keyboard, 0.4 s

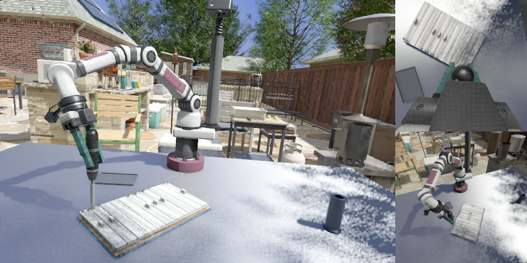R -257 234 622, 41 90 -15, -33 -1 -94, 31. Camera 396, 2 21 98, 100 -7 0

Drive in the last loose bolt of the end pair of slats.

> d8 r11 w8 x31
